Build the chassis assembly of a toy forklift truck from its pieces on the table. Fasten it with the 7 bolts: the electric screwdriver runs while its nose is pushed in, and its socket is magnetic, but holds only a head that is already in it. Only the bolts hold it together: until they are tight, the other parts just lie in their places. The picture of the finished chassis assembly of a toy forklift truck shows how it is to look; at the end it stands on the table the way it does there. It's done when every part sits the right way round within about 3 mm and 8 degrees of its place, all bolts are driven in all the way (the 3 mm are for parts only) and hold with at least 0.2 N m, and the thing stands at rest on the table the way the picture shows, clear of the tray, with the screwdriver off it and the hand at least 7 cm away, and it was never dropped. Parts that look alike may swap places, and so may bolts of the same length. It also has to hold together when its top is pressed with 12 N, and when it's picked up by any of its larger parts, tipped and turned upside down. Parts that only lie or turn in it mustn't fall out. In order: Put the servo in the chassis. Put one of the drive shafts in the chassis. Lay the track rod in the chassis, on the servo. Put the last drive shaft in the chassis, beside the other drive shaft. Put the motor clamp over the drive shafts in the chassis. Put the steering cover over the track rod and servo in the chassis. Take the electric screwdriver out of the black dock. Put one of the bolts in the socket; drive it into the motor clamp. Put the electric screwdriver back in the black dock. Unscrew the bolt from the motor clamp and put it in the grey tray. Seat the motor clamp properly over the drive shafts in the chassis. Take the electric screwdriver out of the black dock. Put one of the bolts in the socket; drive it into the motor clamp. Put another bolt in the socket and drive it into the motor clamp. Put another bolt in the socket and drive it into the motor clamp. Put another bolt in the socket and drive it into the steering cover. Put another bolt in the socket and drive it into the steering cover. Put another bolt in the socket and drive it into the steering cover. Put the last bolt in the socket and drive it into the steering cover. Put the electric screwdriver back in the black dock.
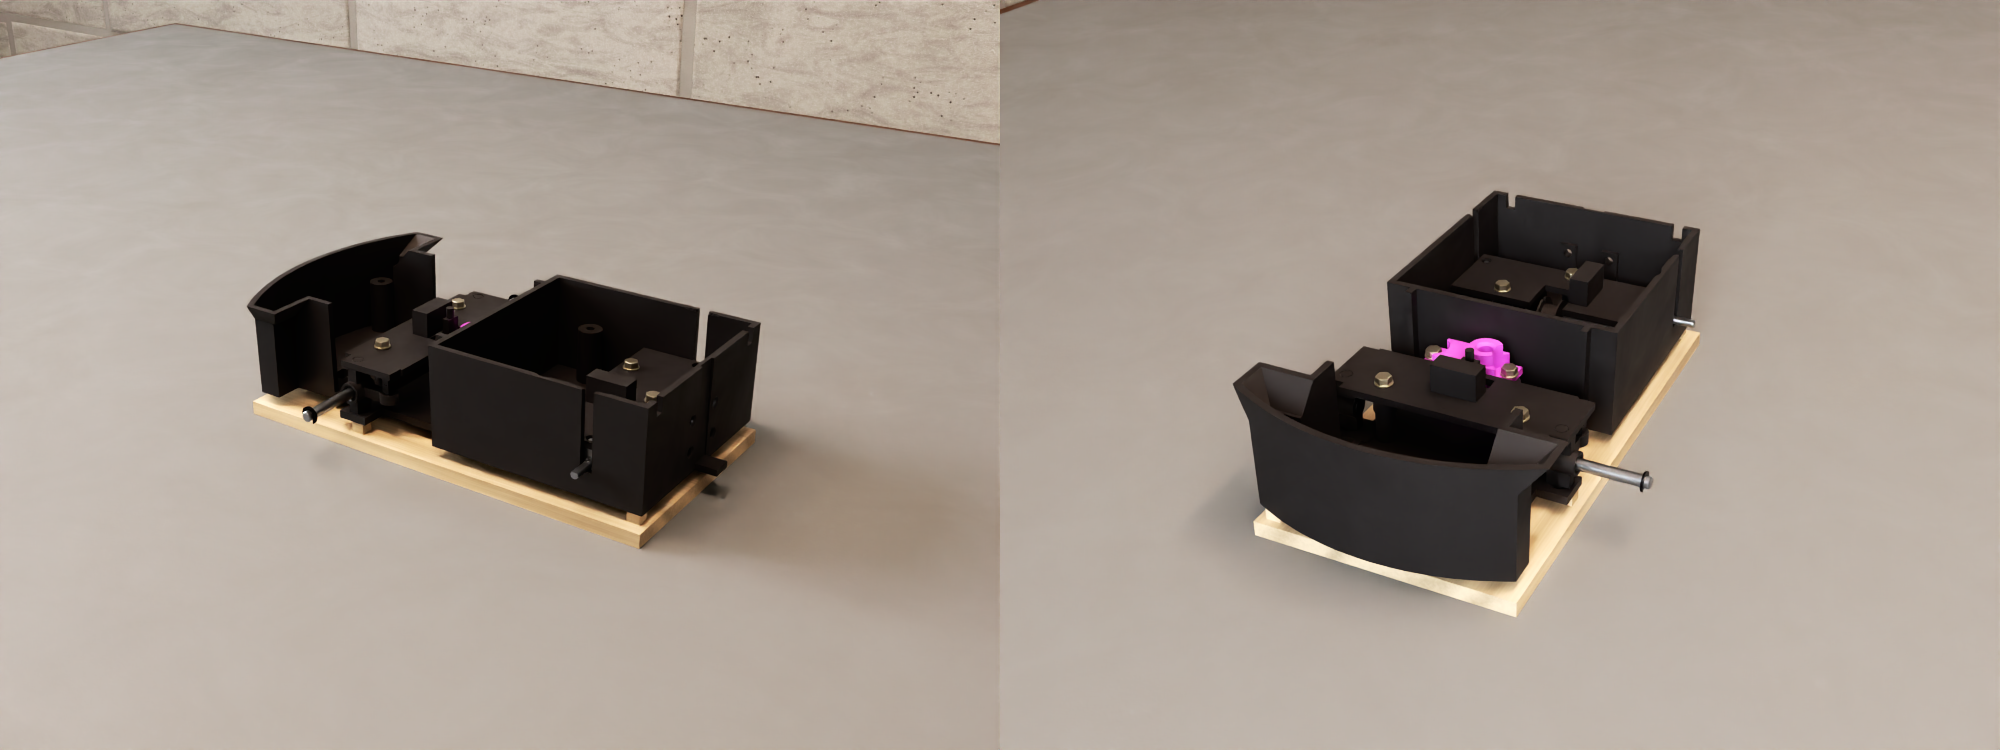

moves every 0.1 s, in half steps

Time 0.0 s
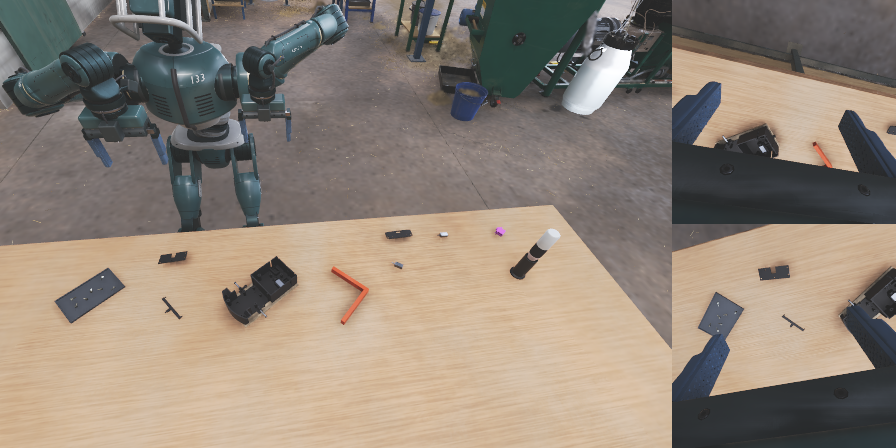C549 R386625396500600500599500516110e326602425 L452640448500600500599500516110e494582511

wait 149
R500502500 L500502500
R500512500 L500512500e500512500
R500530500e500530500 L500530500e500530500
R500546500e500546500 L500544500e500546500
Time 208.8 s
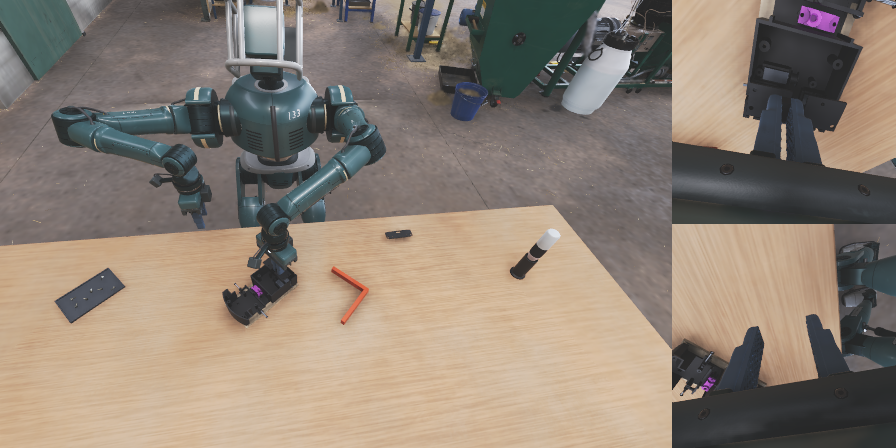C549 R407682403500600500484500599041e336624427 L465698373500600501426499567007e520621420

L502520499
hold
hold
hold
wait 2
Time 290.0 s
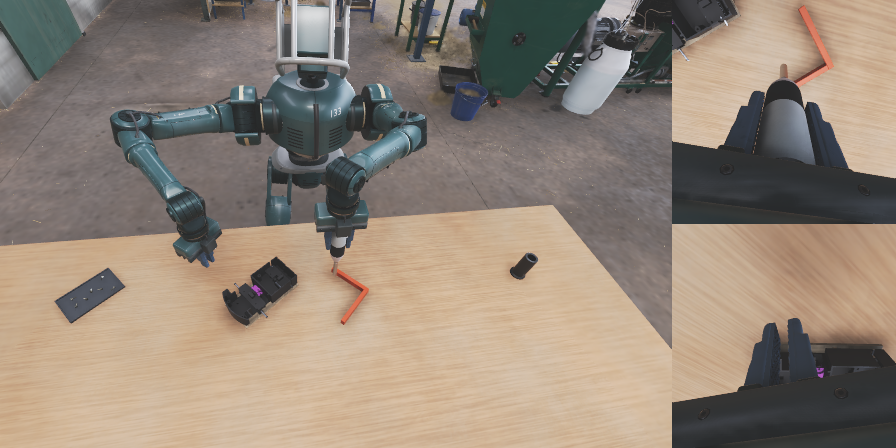C549 R415691373500600500547500588009e369626430 L502655365500600500599500516037e547613426

B499462500
B500461500
B500460500
B500461500
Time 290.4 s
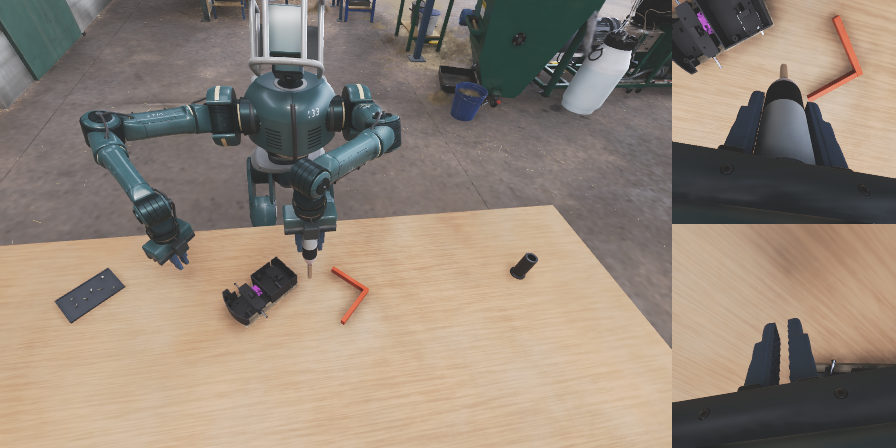C549 R398691370500600500547500588009e352626427 L486655363500600500599500516037e530613424

B499460500
B499460499
B500460499
B500461500
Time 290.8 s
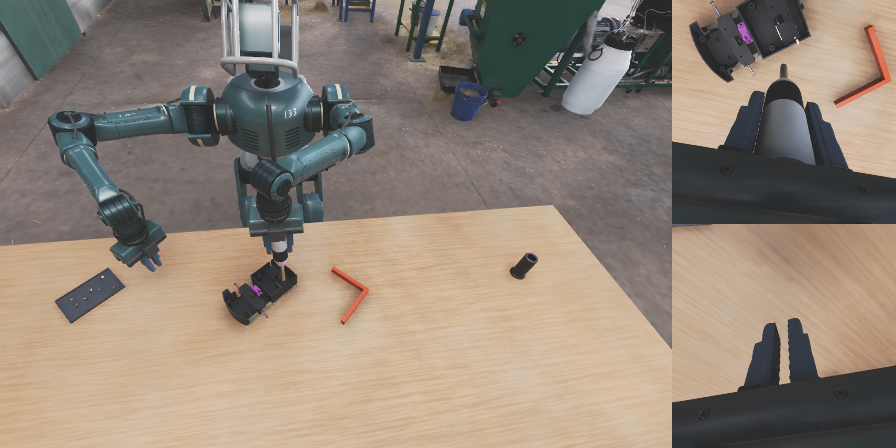C549 R383691368500600500548500588009e335626425 L470655360500600500599500516037e513613421

B500461500
B500462500
B500463500
B499464500
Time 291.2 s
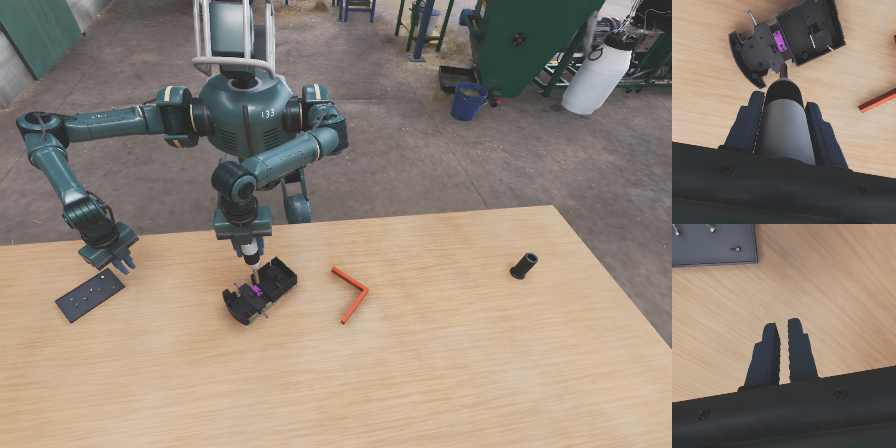C549 R365691365500600500547500588009e319626422 L452655357500600500599500516037e497613418

B499466500
B500467500
B500468500
B500470499
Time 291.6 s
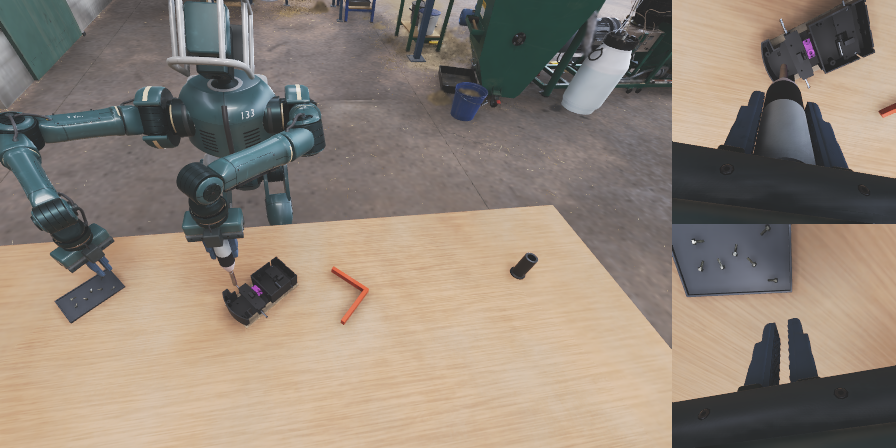C549 R351691363500600500547500588009e304626420 L438655355500600500599500516037e482613416

B500473499
B500475500
B500477500
B500479500
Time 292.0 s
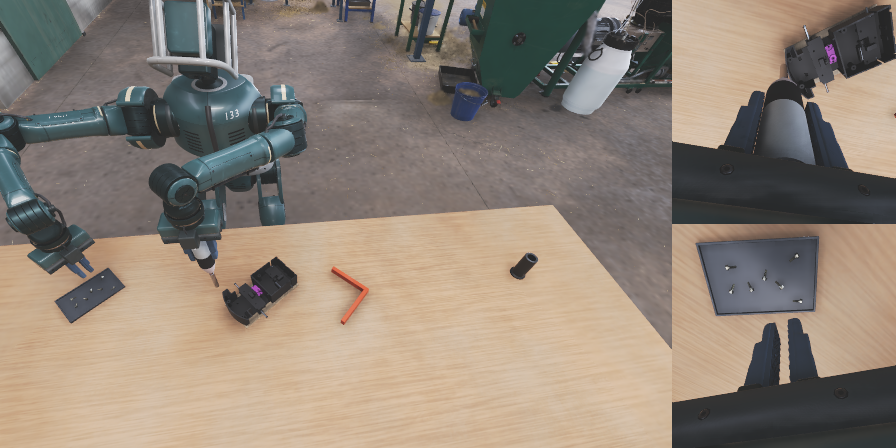C549 R340691361500600500548500588009e293626418 L427655354500600500599500516037e471613414

B499482500
B499485500
B500487500
B500489500
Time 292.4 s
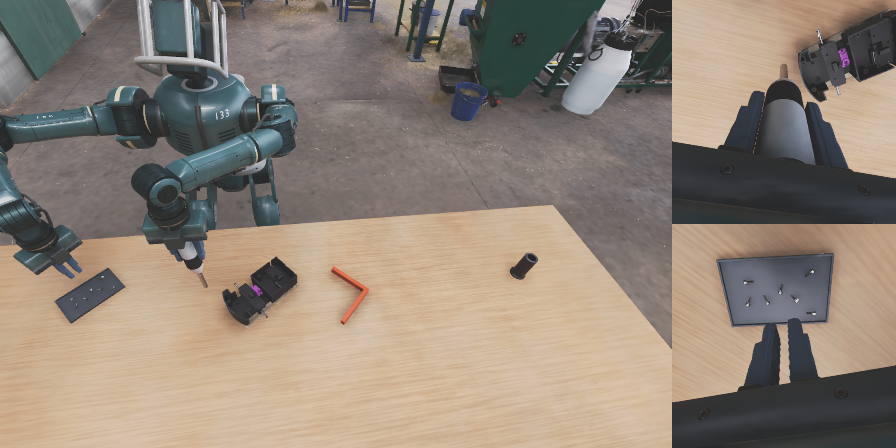C549 R334691360500600500548500588009e286626417 L421655353500600500599500516037e464613413

B500492500
B500496500
hold
hold
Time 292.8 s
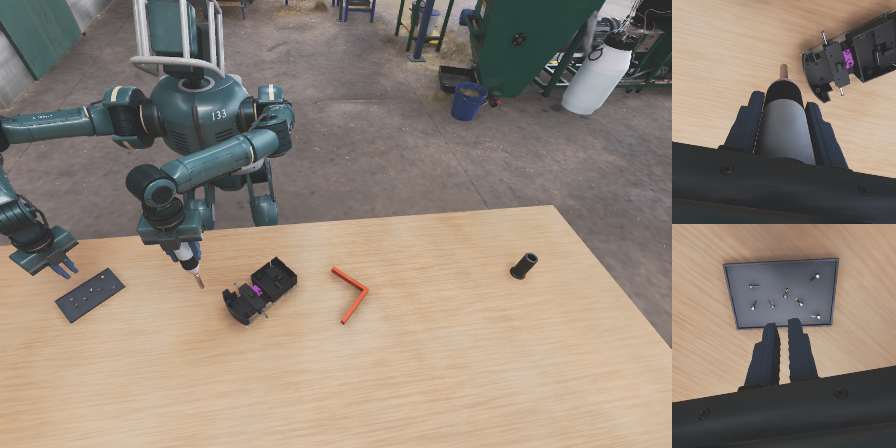C549 R332691360500600500548500588009e284626417 L419655352500600500599500516037e462613413

hold
hold
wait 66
R500500500500484500500
R500500500500460500500
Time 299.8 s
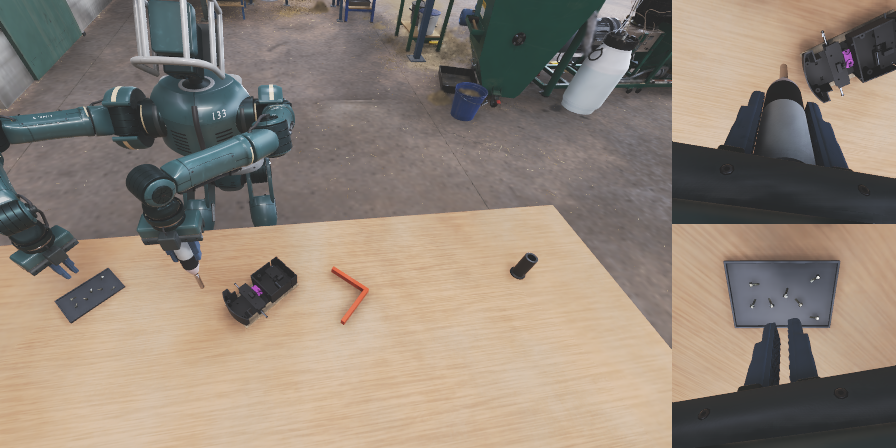C549 R332691360500600500540500592009e284626417 L419655352500600500599500516037e462613413

R500498500500434500500
R500498500500412500500
R498500501500400500500
R498500501500398500500e498500501
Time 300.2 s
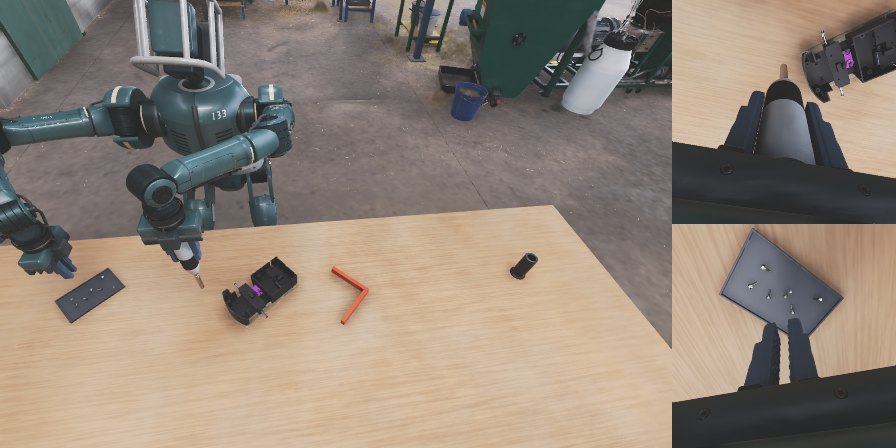C549 R332691360500600500484500599009e284627417 L419655352500600500599500516037e462613413

R500500500500398500500
R501500502500398500500
R501502502500398500500
R500500500500398500500
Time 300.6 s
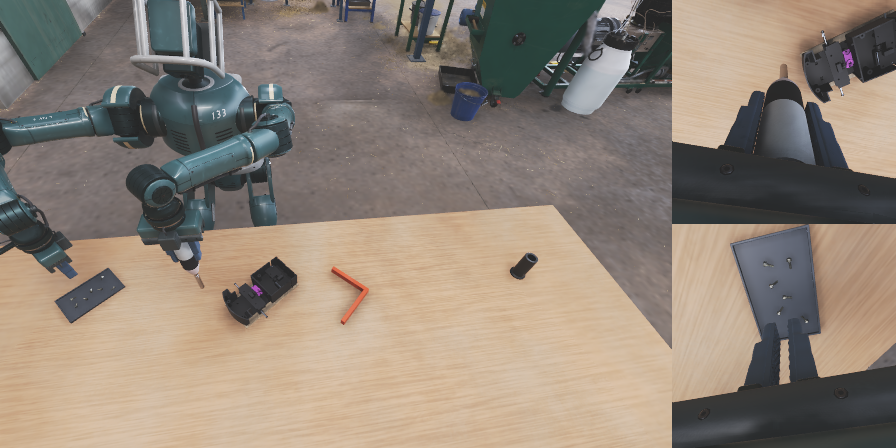C549 R333691360500600500415500553009e283628417 L419655352500600500599500516037e462613413

R500500500500396500500e500500500
R500500500500396500500
R502500499500398500500
R500500500500398500500
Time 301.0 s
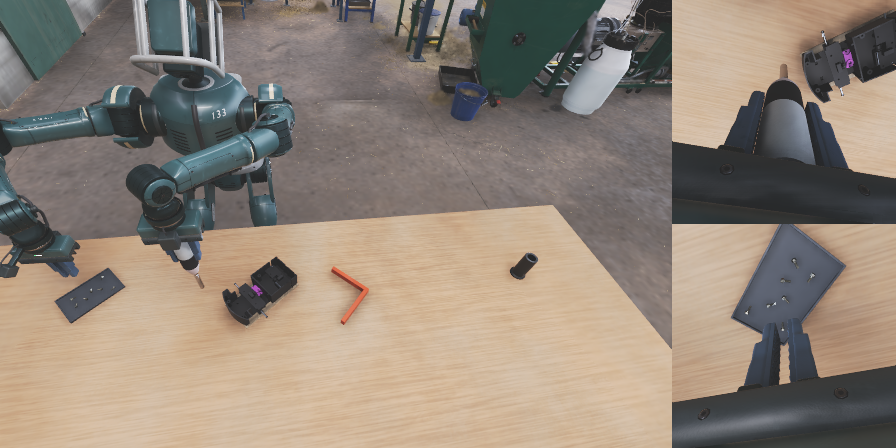C549 R333691360500600500402500479009e283629416 L419655352500600500599500516037e462613413

R498500501500398500500e499500503
R498500501500396500500
R503498501500396500500
R503498501502398499500
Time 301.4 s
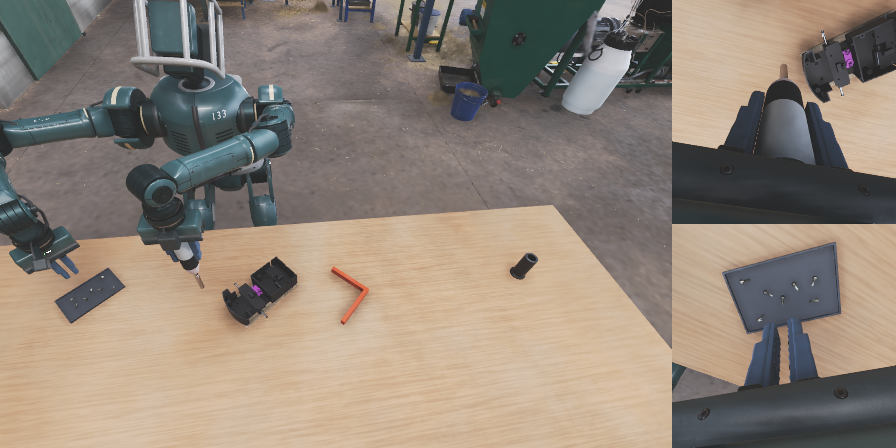C549 R333691360500600500444500417009e283629417 L419655352500600500599500516037e462613413

R500500500502398499500
R499500498499398498500e500498500
R500500500500398500500
R500500500500398500500
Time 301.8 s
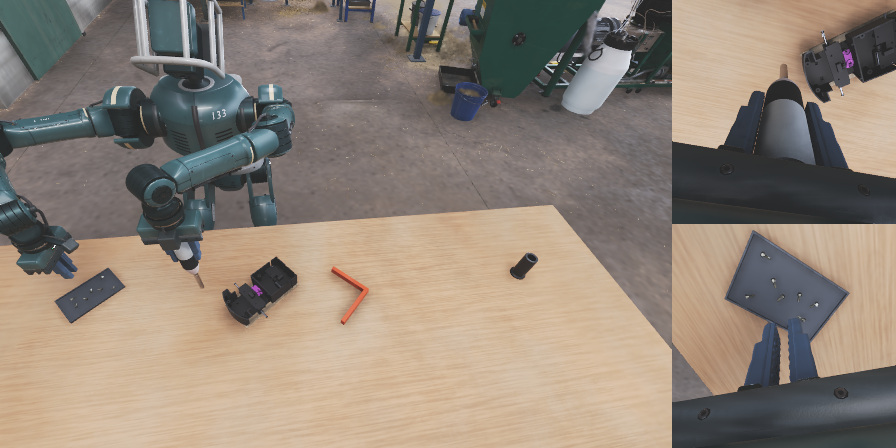C549 R333691360501600500508500400009e283630417 L419655352500600500599500516037e462613413

R498500501500398500500
R498500501500398500500
R500498500500408500500e500498500
R500500500500424500500
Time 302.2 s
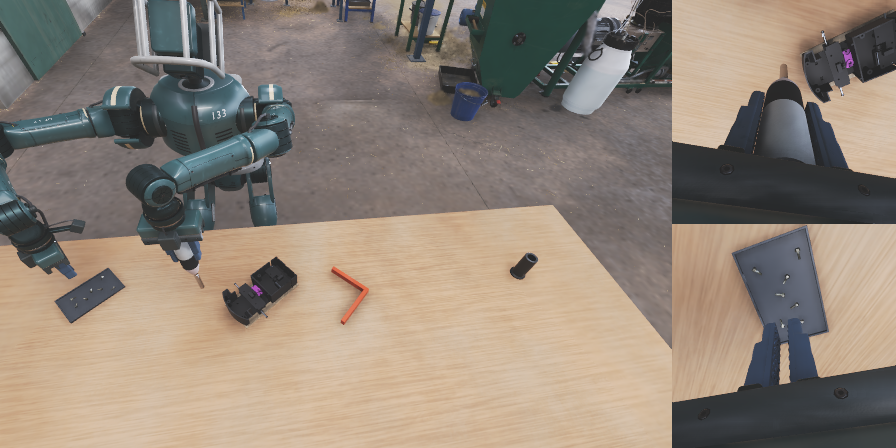C549 R332691360500600500577500437009e283631417 L419655352500600500599500516037e462613413

R501508506500444500500
R502522512500464500500
R503534519500472500500
R504544525500468500500
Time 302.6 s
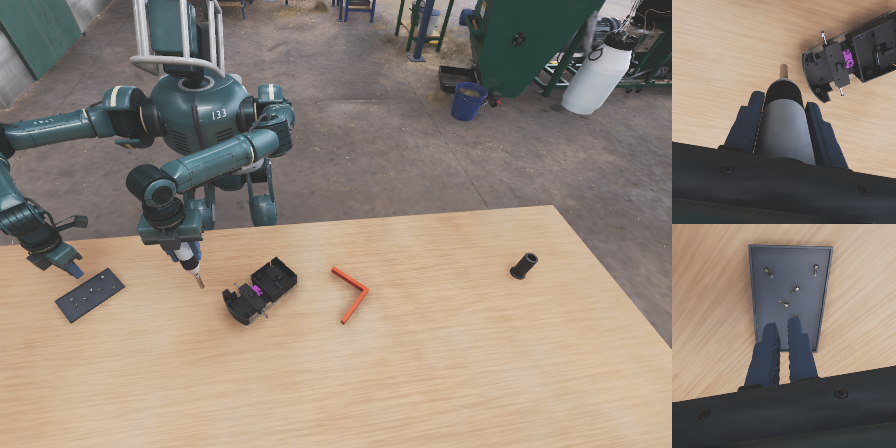C549 R333695362500600500591500459009e282632417 L419655352500600500599500516037e462613413

R505548527500464500500
R505550527500464500500
R506544524500468500500
R504536521500474500500
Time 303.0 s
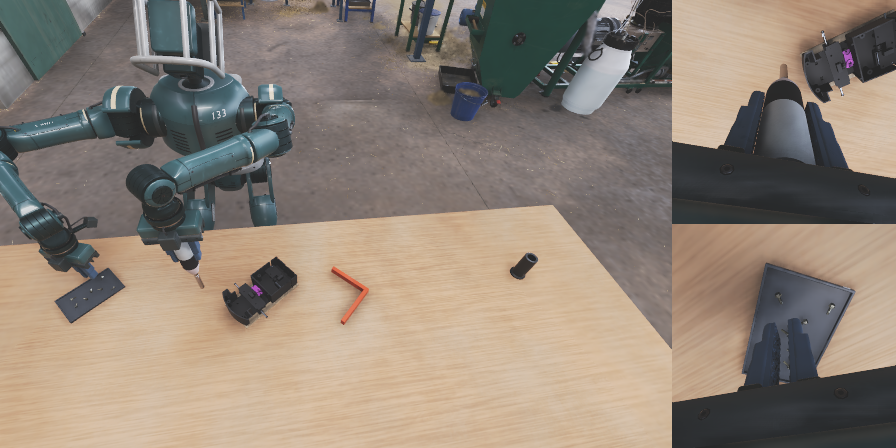C549 R334706368500600500599500486009e281636419 L419655352500600500599500516037e462613413

R503524514500482500500
hold
hold
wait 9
R500508500
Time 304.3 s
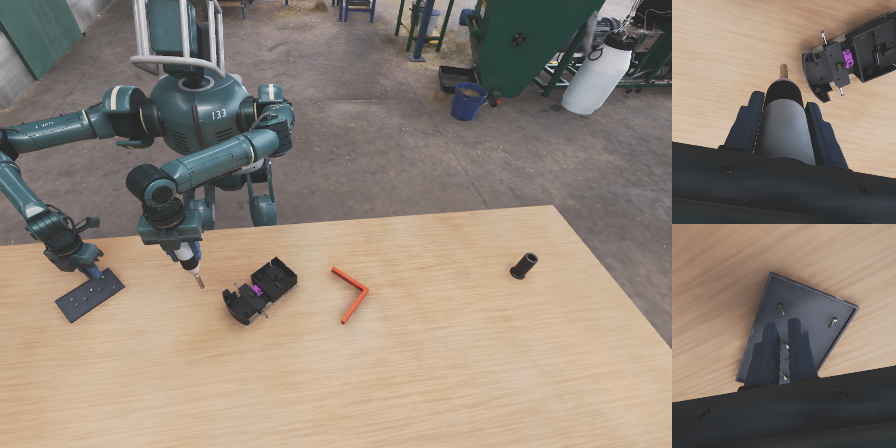C549 R334708370500600500600500491009e280637419 L419655352500600500599500516037e462613413

R500520500
R500528500502502499500
R500530500e503502496
R498526501
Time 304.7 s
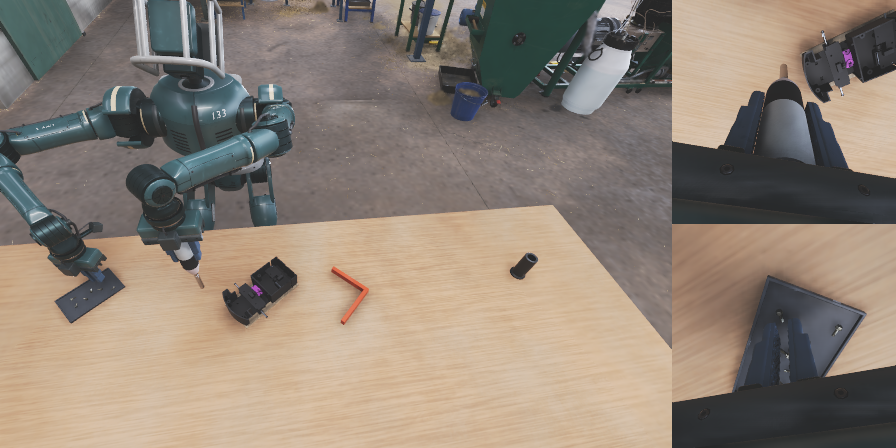C549 R334714370500600501600500491009e281638418 L419655352500600500599500516037e462613413

R498518501
R498510501
hold
R500502500
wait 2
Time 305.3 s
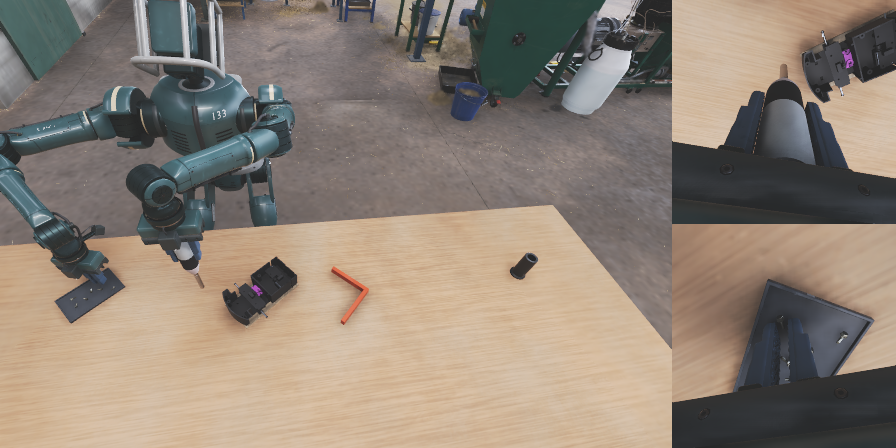C549 R334716370500600501600500491010e281638418 L419655353500600500599500516037e462613413

R500502500500500500490
hold
hold
R501502502
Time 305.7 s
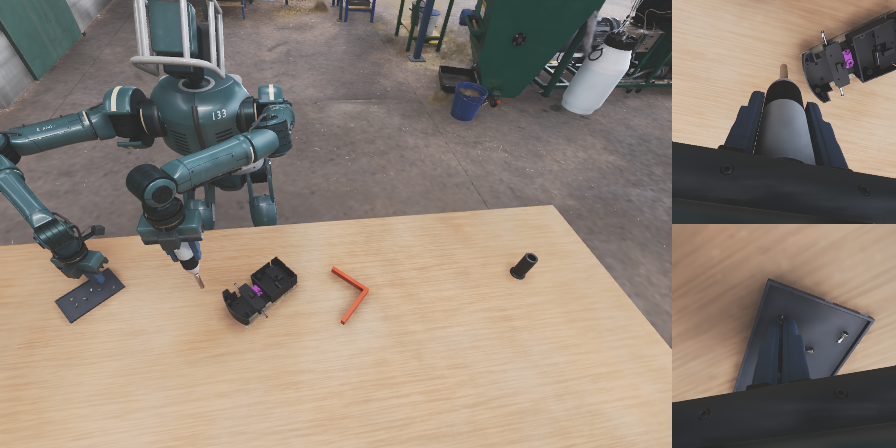C549 R334716370500600501600500490001e281638418 L419655353500600500599500516037e462613413

hold
hold
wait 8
R501500502
R504490500501502497500
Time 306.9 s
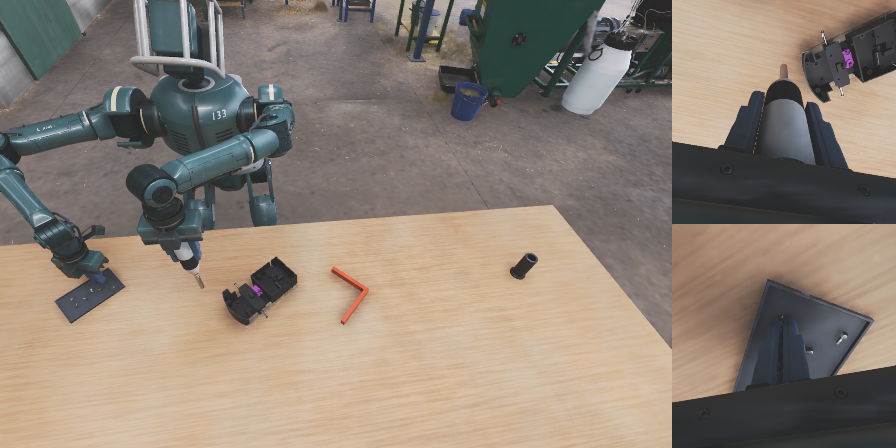C549 R334716370500600501600500491001e281638418 L419655352500600500599500516037e462613413

R510478497502504495500
R528474492504512487500
R549482490510520479500
R560488489512522476500
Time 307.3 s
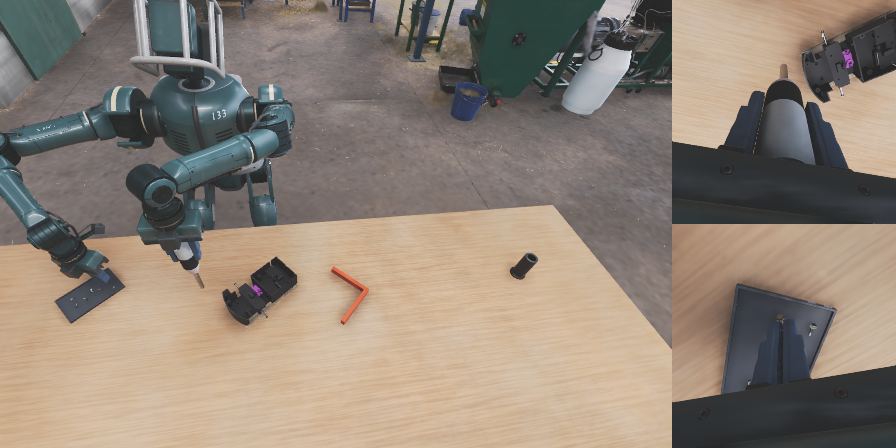C549 R342712368512599505597489480001e282638416 L419655352500600500599500516037e462613413

R563490488512522476500
R562488488514524475500
R560488489514524475500
R559490488514522475500e518504482
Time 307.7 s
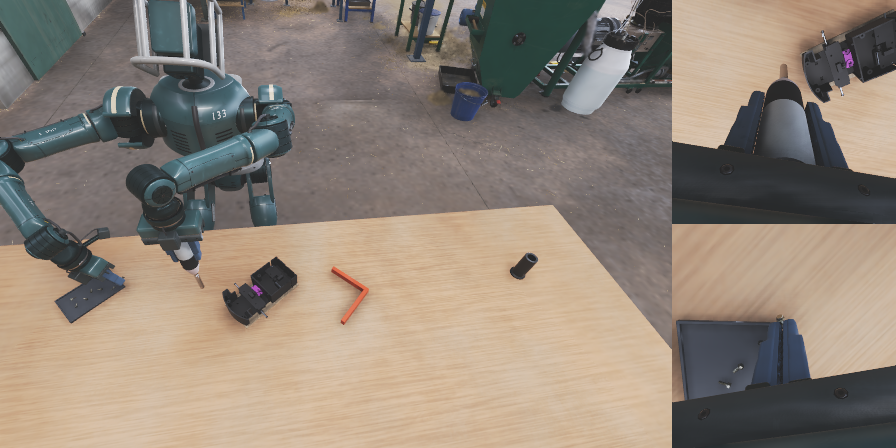C549 R355709365531594511589475461001e286640412 L419655352500600500599500516037e462613413

R562492488517522476500
R562490488519522476500
R559490488519520476500
R561486487519520476500
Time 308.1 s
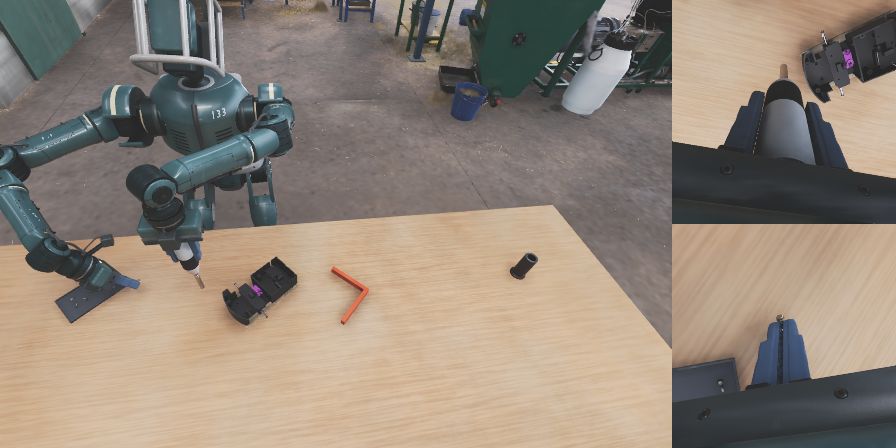C549 R368707363550585518576467444001e291642407 L419655352500600500599500516037e463612413

R562488488520520478500
R562488490523520479500
R562486488525520478500
R562486488525518478500
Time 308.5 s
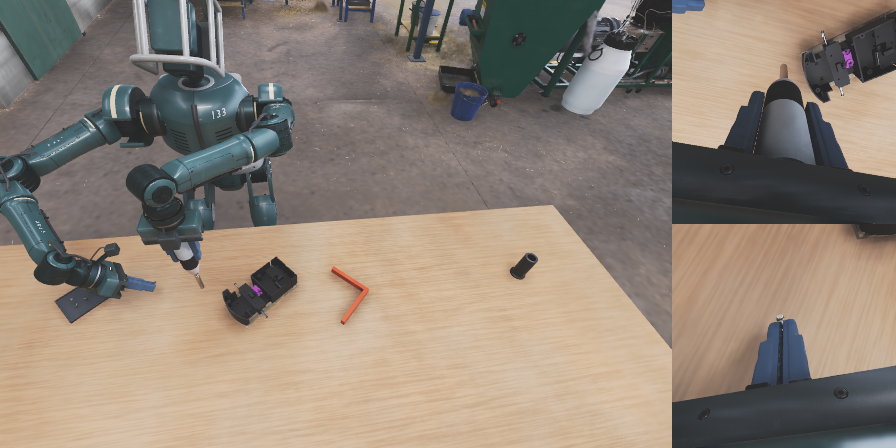C549 R380704360564574523563467430001e297647403 L419655352500600500599500516037e463612413

R561490487523516479500
R560490485525516478500e535522480
R560488485527516477500
R558486486526514480500
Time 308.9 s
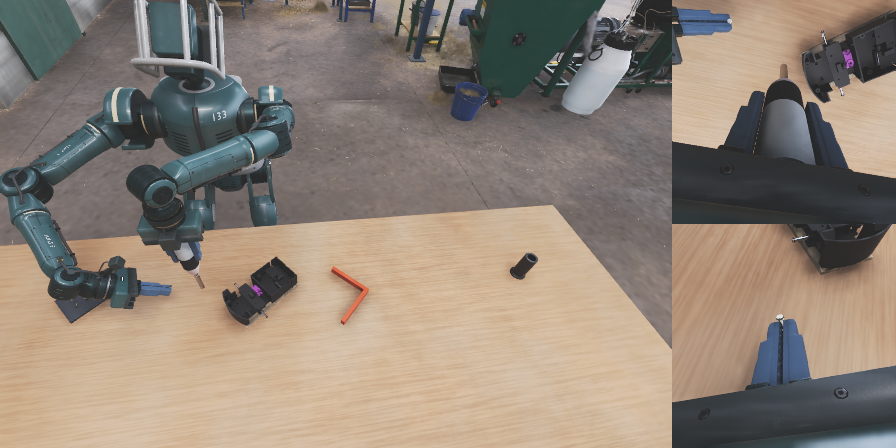C549 R395702357579555527547474416001e305652399 L419655352500600500599500516037e462614413

R557486488528512481500
R557488488528512481500
R558488486528512481500
R556484487530510480500
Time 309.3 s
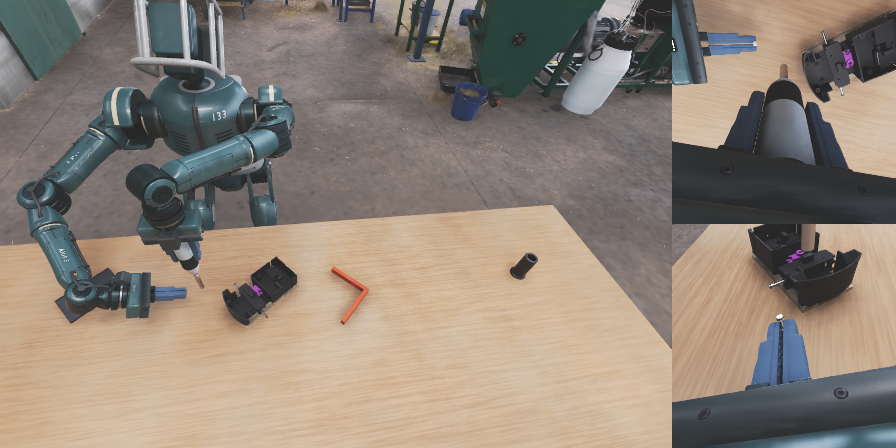C549 R407699354588537530537487408001e314659396 L419655352500600500599500516037e462613413

R553484489528508481500
R546488490526506484500
R538492491520506487500
R522496495512504492500
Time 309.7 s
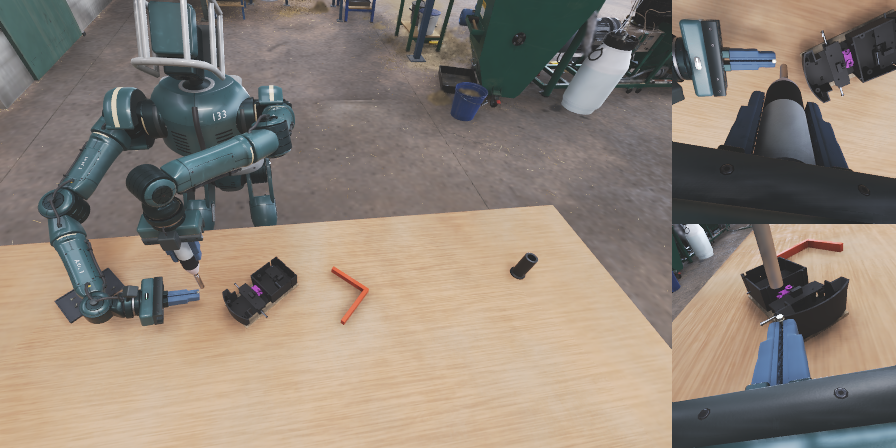C549 R417696352593521532532500405001e324665394 L419655352500600500599500516037e462613413

R508498498
hold
hold
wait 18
L495504498
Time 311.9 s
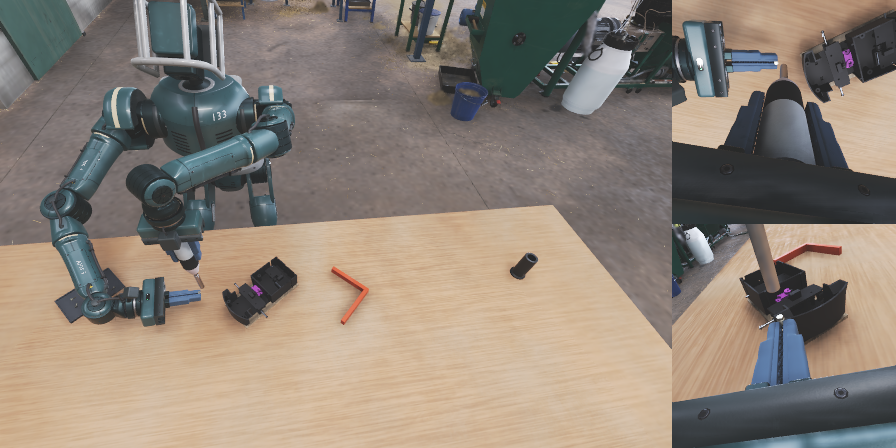C549 R417696351593520531532500405001e325665394 L419655352500600500599500516037e462613413

L489510497
L487514496
L487514497
L492510497
